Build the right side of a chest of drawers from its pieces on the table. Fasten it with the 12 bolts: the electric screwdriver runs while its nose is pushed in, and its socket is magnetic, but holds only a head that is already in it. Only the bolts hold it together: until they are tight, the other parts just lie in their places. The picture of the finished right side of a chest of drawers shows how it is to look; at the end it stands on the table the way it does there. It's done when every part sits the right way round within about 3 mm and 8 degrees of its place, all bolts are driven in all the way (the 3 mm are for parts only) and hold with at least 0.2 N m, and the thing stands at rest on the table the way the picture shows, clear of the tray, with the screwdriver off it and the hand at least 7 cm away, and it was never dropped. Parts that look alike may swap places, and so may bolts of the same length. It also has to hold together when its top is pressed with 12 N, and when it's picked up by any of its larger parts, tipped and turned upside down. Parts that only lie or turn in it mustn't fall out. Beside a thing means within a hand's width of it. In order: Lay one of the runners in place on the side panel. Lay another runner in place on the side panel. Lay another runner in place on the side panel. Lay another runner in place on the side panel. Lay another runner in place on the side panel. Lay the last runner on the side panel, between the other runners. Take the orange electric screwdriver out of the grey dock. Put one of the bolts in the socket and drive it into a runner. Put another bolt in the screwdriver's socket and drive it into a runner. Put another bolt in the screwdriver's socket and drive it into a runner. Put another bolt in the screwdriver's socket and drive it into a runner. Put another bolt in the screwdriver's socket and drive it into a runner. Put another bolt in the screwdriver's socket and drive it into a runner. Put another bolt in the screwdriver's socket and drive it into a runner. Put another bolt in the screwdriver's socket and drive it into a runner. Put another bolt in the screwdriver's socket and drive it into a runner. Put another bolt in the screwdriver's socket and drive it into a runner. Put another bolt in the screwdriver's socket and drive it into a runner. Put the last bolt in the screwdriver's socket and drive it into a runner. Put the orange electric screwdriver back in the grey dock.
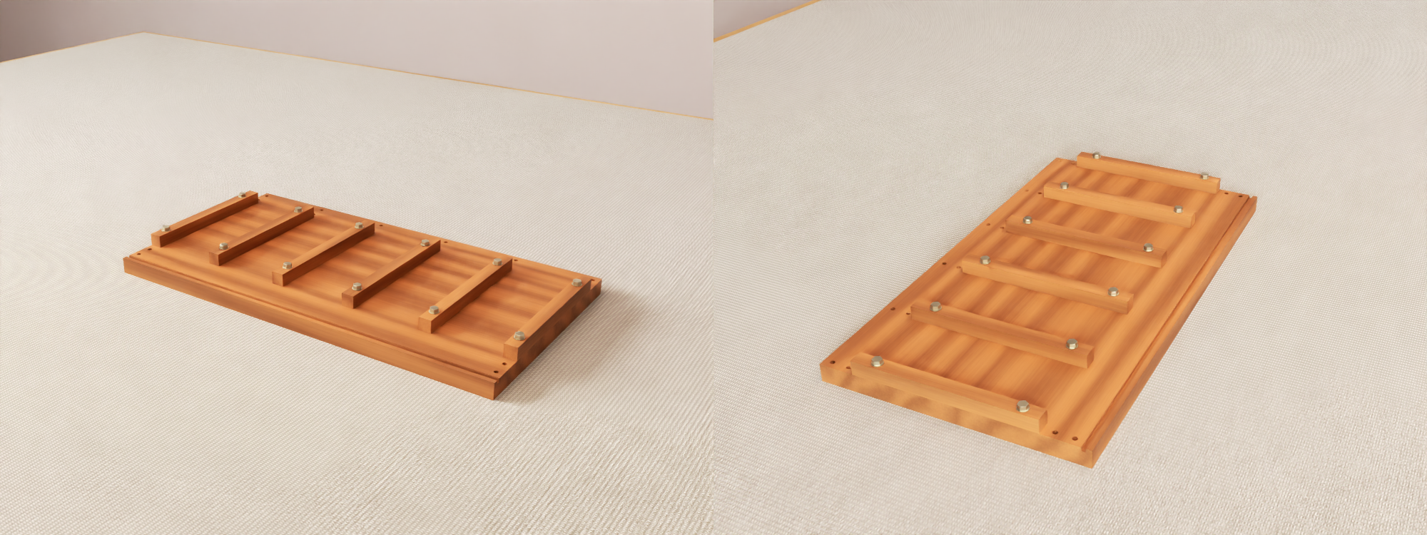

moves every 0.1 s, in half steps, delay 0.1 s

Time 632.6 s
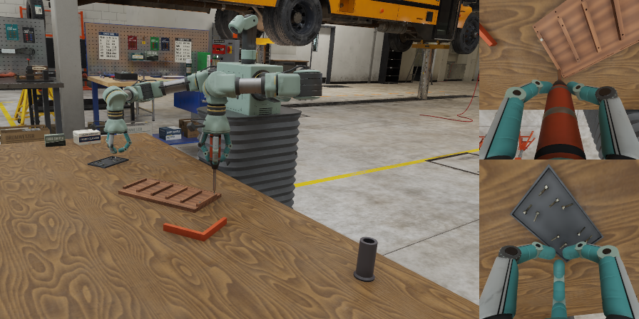C515 R371617672500600500517500599014t500485633i513507633m487507632e387559741 L481592568500600500411500545026t500522645i518490645m482490645e552528568

Lt499473484
Lt499473484
Lt499473484
Lt499473484
Lt499473484
Lt499473484
L500496504t499473484
L500500504t499473484
L500504504t499473484
L502506504t499473484
L502504504t499473484
Lt499473484
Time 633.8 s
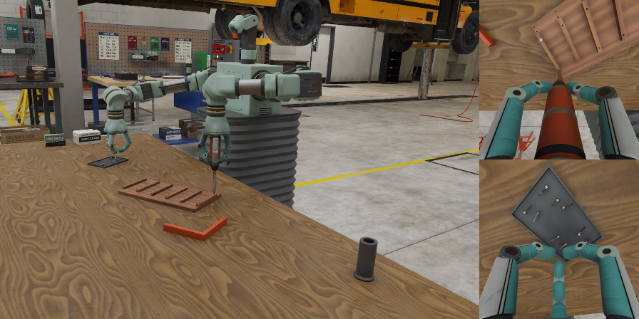C515 R371617672500600500516500599014t500485633i513507633m487507632e387559741 L481593569500600500411500545026t500522645i518490645m482490645e551529567

Lt499473484
L502496504500498500500t499473484
Lt499473484
Lt499473484
Lt499473484
Lt499473484
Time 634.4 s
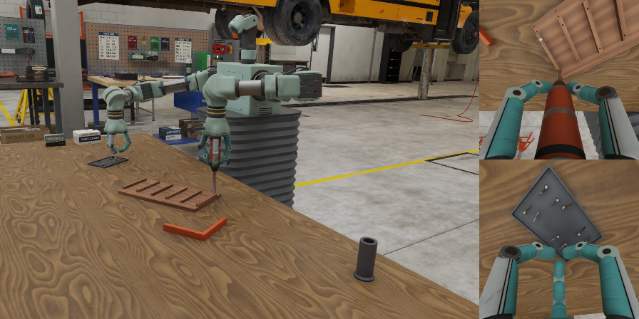C515 R371617672500600500516500599014t500485633i513507633m487507632e387559741 L481594569500600500411500545026t500522645i518490645m482490645e552529567

Lt499473484
L500500502t499473484
L500504502t499473484
L500506502t499473484
L502510502t499473485
L502510502t499473485
L502510502t499473485
Lt499473485
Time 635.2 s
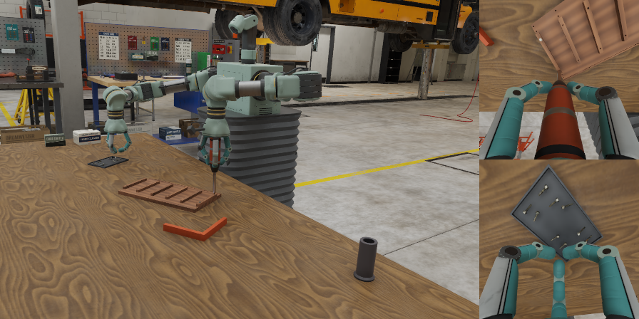C515 R371617672500600500516500599014t500485633i513507633m487507632e387559741 L481595569500600500411500545026t500522645i518490645m482490645e551529567

L502508502t499473485
Lt499473485
Lt499473485
Lt499473485
Lt499473485
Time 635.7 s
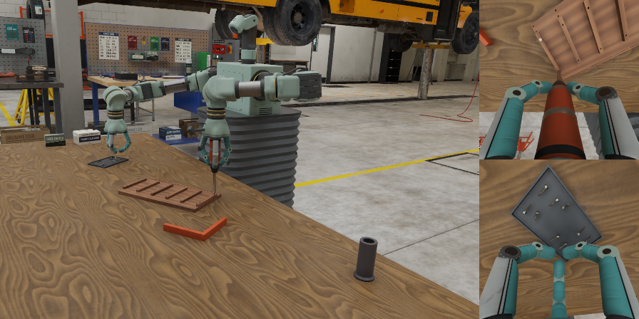C515 R371617672500600500516500599014t500485633i513507633m487507632e387559741 L481595569500600500411500545026t500522645i518490645m482490645e551530567

Lt499473485
L502506502t499473485
Lt499473485
L502506502t499473485
Lt499473485
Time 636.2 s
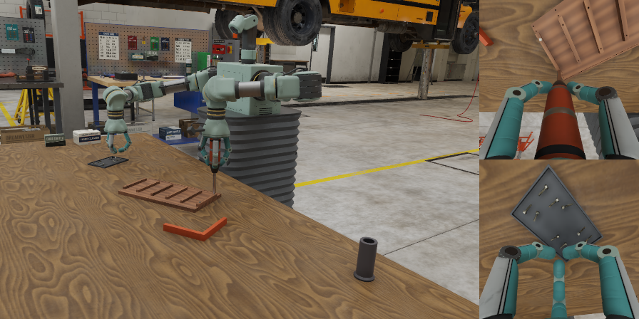C515 R371617672500600500516500599014t500485633i513507633m487507632e387559741 L481596569500600500411500545026t500522645i518490645m482490645e551530567

L502506502t499473485
Lt499473485
L502506502t499473485
Lt499473485
L502506502t499473485
